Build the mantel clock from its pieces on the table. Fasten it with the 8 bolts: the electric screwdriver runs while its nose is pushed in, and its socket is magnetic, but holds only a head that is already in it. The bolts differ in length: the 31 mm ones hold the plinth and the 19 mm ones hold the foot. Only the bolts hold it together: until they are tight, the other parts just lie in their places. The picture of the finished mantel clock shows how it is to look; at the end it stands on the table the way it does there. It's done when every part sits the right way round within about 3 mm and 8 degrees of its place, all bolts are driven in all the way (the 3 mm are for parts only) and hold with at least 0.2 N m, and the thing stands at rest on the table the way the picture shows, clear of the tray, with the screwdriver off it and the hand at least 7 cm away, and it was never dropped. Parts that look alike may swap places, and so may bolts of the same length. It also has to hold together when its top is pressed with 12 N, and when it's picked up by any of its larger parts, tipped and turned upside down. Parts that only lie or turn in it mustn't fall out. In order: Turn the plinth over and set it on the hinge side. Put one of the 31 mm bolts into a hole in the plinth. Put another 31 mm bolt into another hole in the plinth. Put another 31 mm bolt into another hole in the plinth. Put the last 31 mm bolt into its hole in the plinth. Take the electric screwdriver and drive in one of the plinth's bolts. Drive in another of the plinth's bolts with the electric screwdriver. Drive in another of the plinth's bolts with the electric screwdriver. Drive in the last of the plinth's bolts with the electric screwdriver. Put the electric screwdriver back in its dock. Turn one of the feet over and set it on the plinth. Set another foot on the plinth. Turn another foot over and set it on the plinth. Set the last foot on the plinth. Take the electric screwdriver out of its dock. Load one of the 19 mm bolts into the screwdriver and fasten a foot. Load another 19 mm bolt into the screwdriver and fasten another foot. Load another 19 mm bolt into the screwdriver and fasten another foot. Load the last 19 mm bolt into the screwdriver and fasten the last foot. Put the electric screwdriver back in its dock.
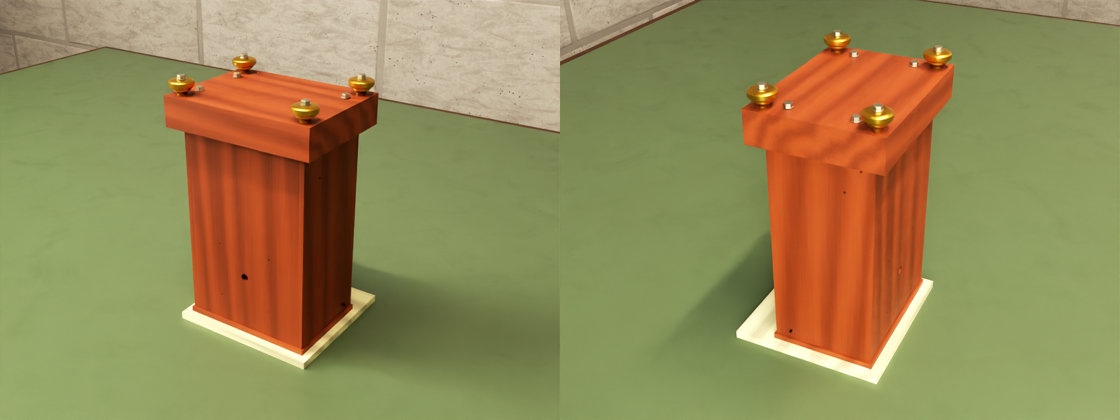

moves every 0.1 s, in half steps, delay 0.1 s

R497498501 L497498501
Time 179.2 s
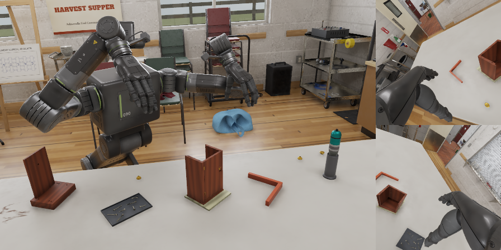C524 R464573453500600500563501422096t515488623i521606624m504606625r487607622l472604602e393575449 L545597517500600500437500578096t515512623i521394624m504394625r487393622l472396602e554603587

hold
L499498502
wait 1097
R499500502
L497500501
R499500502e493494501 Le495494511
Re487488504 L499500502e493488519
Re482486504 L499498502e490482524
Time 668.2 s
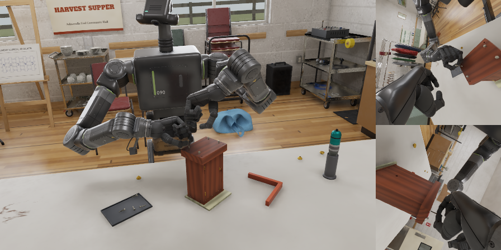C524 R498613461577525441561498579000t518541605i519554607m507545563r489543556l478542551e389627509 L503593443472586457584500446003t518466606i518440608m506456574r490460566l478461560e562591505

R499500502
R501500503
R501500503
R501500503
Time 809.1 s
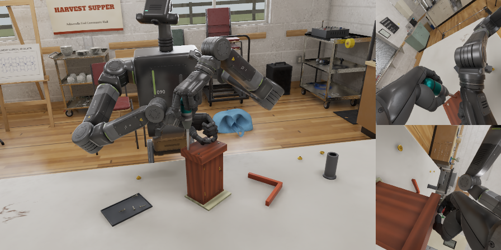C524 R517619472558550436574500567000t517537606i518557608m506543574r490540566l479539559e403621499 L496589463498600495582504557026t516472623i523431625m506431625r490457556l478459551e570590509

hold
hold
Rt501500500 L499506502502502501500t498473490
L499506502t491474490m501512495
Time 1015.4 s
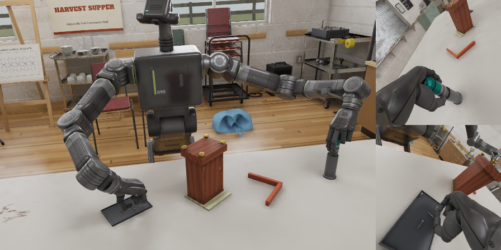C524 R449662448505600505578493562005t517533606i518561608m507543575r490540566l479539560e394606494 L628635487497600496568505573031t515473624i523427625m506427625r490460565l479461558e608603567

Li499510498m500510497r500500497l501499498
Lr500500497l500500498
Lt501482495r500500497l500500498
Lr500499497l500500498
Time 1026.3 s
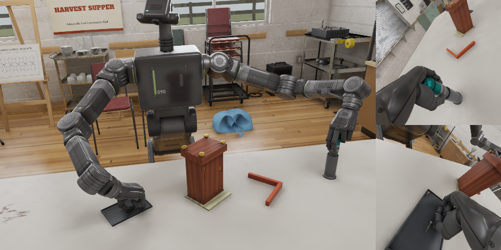C524 R447668451505600504577494563000t518541606i520554608m506544574r490540565l479539559e392609496 L628635487497600496568505573026t515472624i524430625m505430625r490457556l478458551e608603567

R497504501t500502498i500498498m500500497r500501498l500501498
Rt500502499r500500497
Rm500500497r500500497l501500497
Ri500497499m500500497r500500497l500500498
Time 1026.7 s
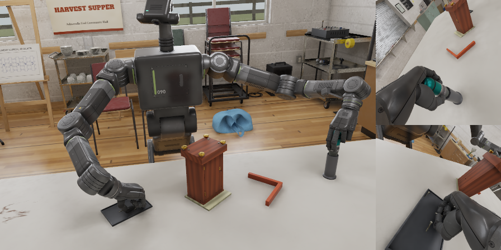C524 R447668451505600504577494563000t518540605i519554607m506544571r490540563l479540557e392610496 L628635487497600496568505573026t516472624i524430625m505430625r490457556l478458551e608603567

Rt501503499m500500497r500500497l500500498
Rt501504499i501496499m500500497r500500497l500501498
Rt501504498i501495498m500500497r500500497l501501498 Lt502472489
Rm500500497l501501498
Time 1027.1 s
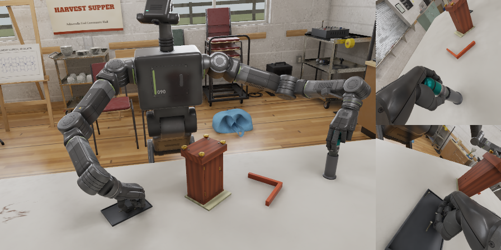C524 R447668451505600504577494563000t518540605i519554607m506544568r490540560l479540554e392610496 L628635487497600496568505573026t516472624i524430625m505430625r490457556l478458551e608603567

Rt501505498m500500497r500501498l500501498
Rm500500497r500501498l500500498
Rm500501498l500501498
Rm500501498r500501498
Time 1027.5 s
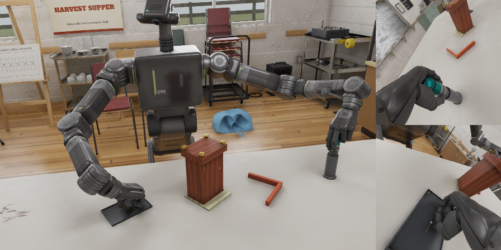C524 R447668451505600504577494563000t518540605i519553607m506544564r490541557l479541552e392609496 L628635487497600496568505573026t515472624i524430625m505430625r490457556l478458551e608603567

R497500501l500501499
R497496501r500501499
R497488501r499501499
R499480502
R499480502t500505497
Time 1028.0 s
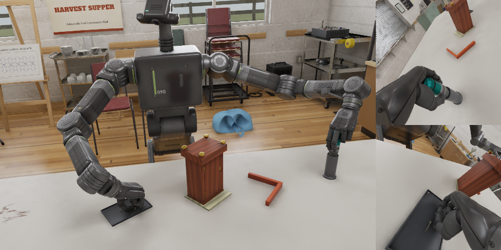C524 R447667451505600504577494563000t518541606i519553607m506545563r490542556l478542551e392609496 L628635487497600496568505573026t515472624i524431625m505430625r490457556l478458551e608603567

R499488502
R497494501 Lt503472489
hold
hold
hold
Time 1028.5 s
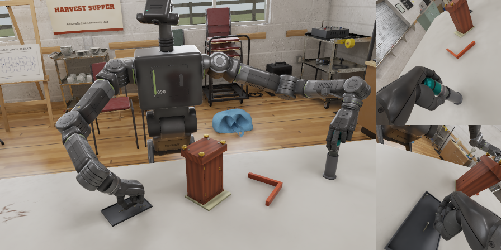C524 R447665451505600504577494563000t518541606i519553607m506545563r489543556l478542551e391608496 L628635487497600496568505573026t515472624i524431625m505430625r490457556l478458551e608603567

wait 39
Lt503475491i498512497m501513495
Lt503478493i498511498m501512496
Lt502480494i498510498m501511497
Lt502481494i498509498m500510497
Lt501482494m500509497
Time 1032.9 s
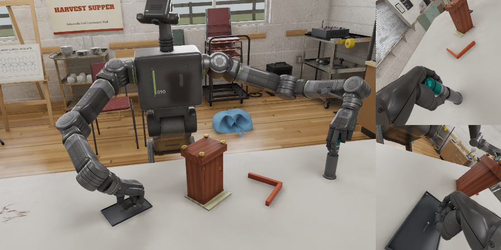C524 R447665451505600504577494563000t518541606i519553607m506545563r489543556l478542551e391608496 L628635487497600496568505573027t516472624i524430626m507430625r490457556l478458551e608603567

Li498508498
Lt501483495
Lm500508497
Li499508498
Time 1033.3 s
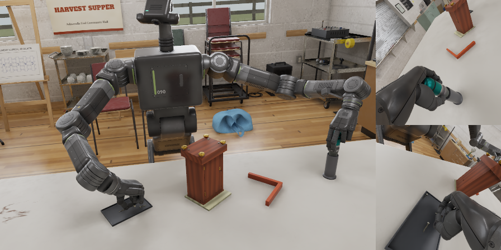C524 R447665451505600504577494563000t518541606i519553607m506545563r489543556l478542551e391608496 L628635487497600496568505573028t516472624i523430626m507430625r490457556l478458551e608603567

Lt501483495
hold
hold
hold
hold
Li499507498
hold
hold
Lt501484495
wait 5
R499494502 L498490504
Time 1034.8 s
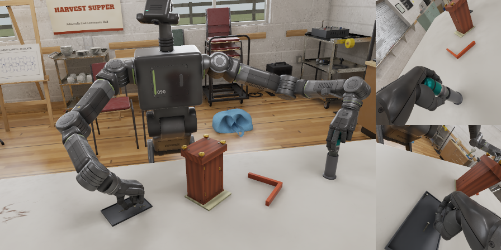C524 R447665451505600504577494563000t518541606i519553607m506545563r489543556l478542551e391608496 L628635487497600496568505573028t516472624i523430625m507429625r490457556l478458551e608603567

R499490502 L499484502
R499476502496500498500 L497468501
R500460504494498495500 L495450502
R512440506488496487500 L496424503
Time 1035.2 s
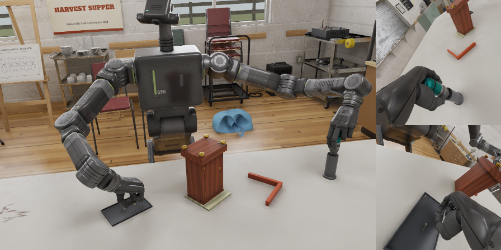C524 R447662451506600502577494563000t518541606i519553607m506545563r489543556l478542551e390608496 L628631487497600496568505573028t516473624i523430625m507429625r490457556l478458551e608602566

R527428509483494480500 L496404503i499507499
R532426512481494477500 L496396500
R534432513480492474500e475490510 L490402497500502500500
R535440511478492473500 L470410493500504500500
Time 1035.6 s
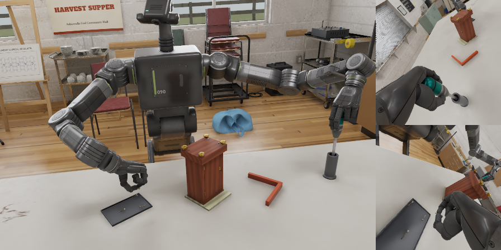C524 R454647452520598491573491567000t518541606i519553607m506545563r489543556l478542551e384606498 L628612487497600496568505573028t516472624i523430625m507429625r490457556l478458551e609596563

R536446509478492473500 L446420488500508500500
R536452509478492473500 L424432486500510500500e500480487
R536454509478494473500 L412438484500510500500
R535456511477494475500 L407446484499512502500e497484483
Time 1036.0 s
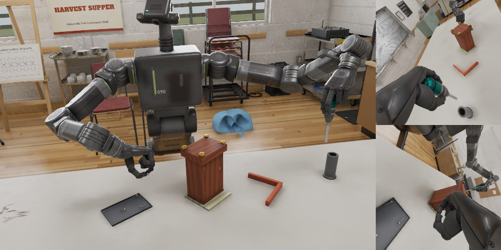C524 R463636453539589476567490573000t518541606i519553607m506545563r489543556l478542551e380605500 L616597484497600496572505569028t516472624i523430626m507429625r490457556l478458551e609591558

R537458512477492475500 L403450479499514502500
R537458510478492473500 L403456479499516502500e491488469
R539460511478492473500 L400460480499516502500e493484470
R539462511478492473500 L401462483499516502500
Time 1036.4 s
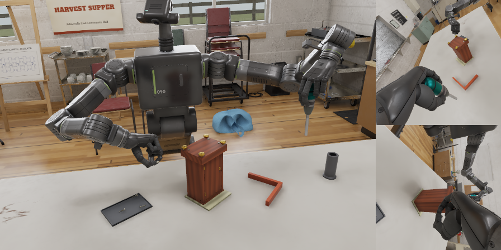C524 R473626455558573464561490579000t518541606i519553607m506545563r489543556l478542551e379609502 L593586479496600496580505560028t516472624i523430626m507429625r490457556l478458551e607587551

R539462511478492473500 L398462484499516502500
R541462512478492473500 L398464484499518502500e482484457
R544462511477492475500 L399466482499518502500
R550462512477494475500e521518499 L399466482499518502500e473482448
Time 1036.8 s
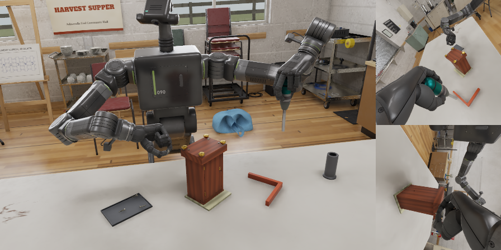C524 R482618456572556458555492583000t518541606i519553607m506545563r489543556l478542551e381612503 L574580475495600497586506550028t516472624i523430626m507429625r490457556l478458551e604585544

R553464511478494473500 L399472482500518500500
R561466513478492473500 L397474481500518500500
R569472515477492475500 L396478483499516502500
R562490514480494478500 L396478483497516501500
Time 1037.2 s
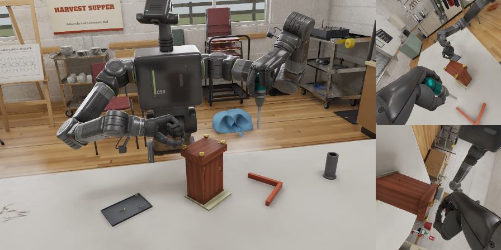C524 R495610459583534455549497587000t518541606i519553607m506545563r489543556l478542551e387617502 L552575471494600498592506538028t516472624i523430626m507429625r490457556l478458551e597582531

R546516510486496484500 L397480481497516501500
R526530506492498489500e519526512 L396480480499516502500
R507532504 L396484480499514502500
R498526504498500499500 L394490479499512502500
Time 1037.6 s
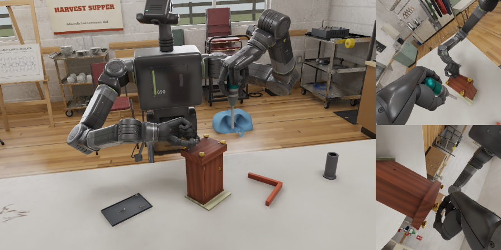C524 R504614460587521454547500588000t518541606i519553607m506545563r489543556l478542551e395625504 L527571465493600498596507526028t516472624i523430626m507429625r490457556l478458551e583579516

R496516503i501495497 L396496478500512500500
R497506501 L408506482498510499500e448492465
R499500502 L420516486497508501500
L446524491499506502500
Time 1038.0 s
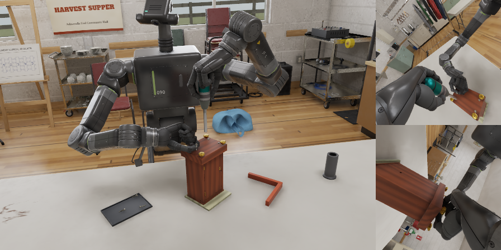C524 R504617460587520454547500588000t518541606i519553607m506545563r489543556l478542551e395626505 L509573461494600498598507519028t516472624i523430626m507429625r490457556l478458551e573577509

L471528496
L490526502499502502500
L498516504
L501504503m499509497
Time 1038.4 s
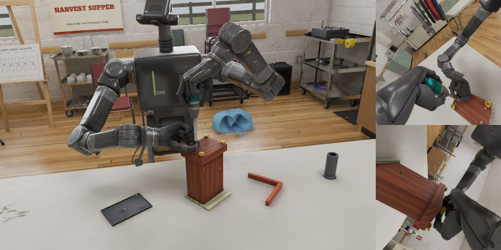C524 R504617460587520454547500588000t518541606i519553607m506545563r489543556l478542551e395626505 L503579460493600498598508516028t516472624i523430626m507429625r490457556l478458551e569580507

L501498503
hold
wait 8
Lt500484496
hold
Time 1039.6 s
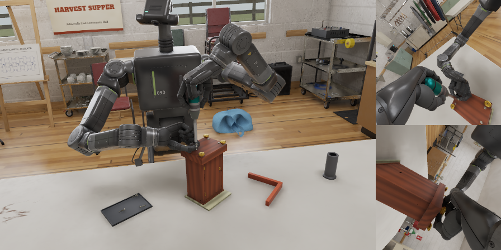C524 R504617460587520454547500588000t518541606i519553607m506545563r489543556l478542551e395626505 L503579460492600498598508516027t516472624i523430626m506429625r490457556l478458551e570581507

hold
hold
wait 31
R499500502 L500498504t500484495
L502500505
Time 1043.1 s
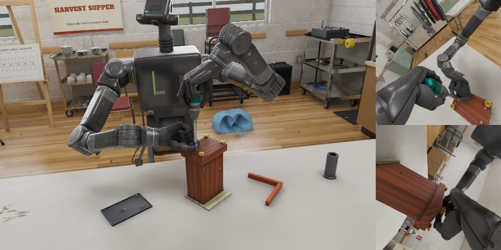C524 R504617460587520454547500588000t518541606i519553607m506545563r489543556l478542551e395626505 L503579460492600498598508516028t515472624i523430626m506429625r490457556l478458551e570581507

L502502505
L501502507
L501502507
L500502504
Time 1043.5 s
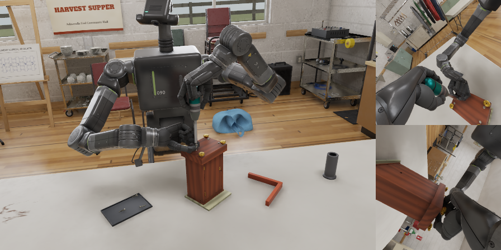C524 R504617460587520454547500588000t518541606i519553607m506545563r489543556l478542551e395626505 L503581461492600498598508516027t515472624i523430625m506429625r490457556l478458551e571583508

hold
hold
hold
Lt501484495
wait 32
Lt502484495
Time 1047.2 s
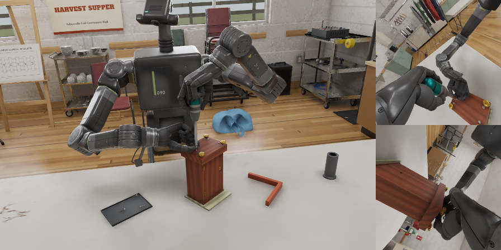C524 R504617460587520454547500588000t518541606i519553607m506545563r489543556l478542551e395626505 L503581461492600498598508516027t515472624i523430626m506429625r490457556l478458551e571583508

hold
hold
Lt501484495i500507498
hold
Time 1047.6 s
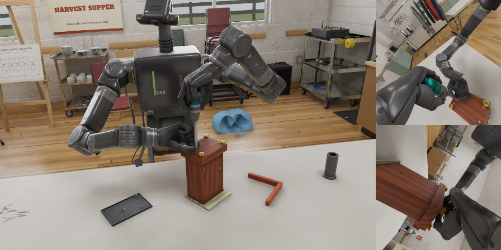C524 R504617460587520454547500588000t518541606i519553607m506545563r489543556l478542551e395626505 L503581461492600498598508516027t516472624i523430626m506429625r490457556l478458551e571583508

hold
Lt500484495
Li499506499
hold
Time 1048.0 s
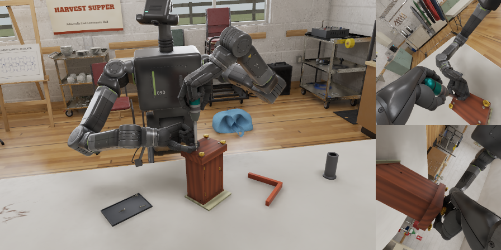C524 R504617460587520454547500588000t518541606i519553607m506545563r489543556l478542551e395626505 L503581461492600498598508516027t516472624i524430625m506429625r490457556l478458551e571583508

hold
hold
L500498504
L500500504
hold
